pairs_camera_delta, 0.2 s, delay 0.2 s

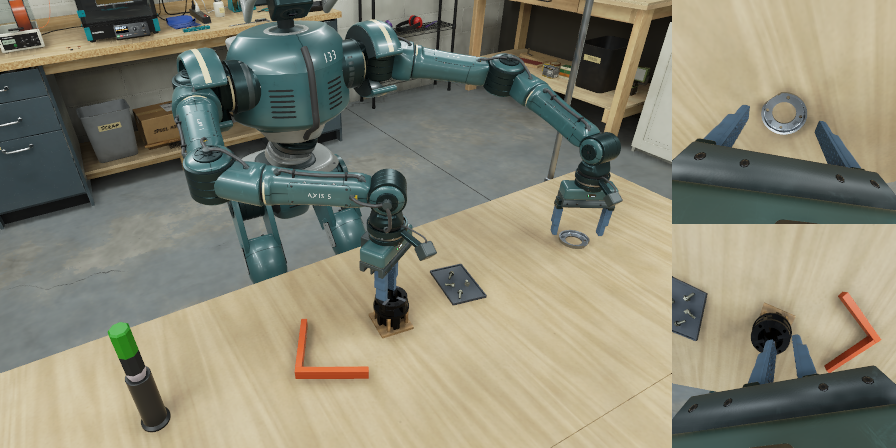R 94 120 914, 5 83 56, -55 49 -67, 24. L 571 12 1160, 4 83 56, -99 -3 12, 92. Base. Camera 721, -5 -83 -56

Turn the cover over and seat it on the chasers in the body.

R: position x=+0 y=-2 z=-1 rotation rx=+0.1 ry=+0.0 rz=+0.0 | L: position x=+0 y=+0 z=+0 | base forward=+0 left=+0 turn_left=+0.0
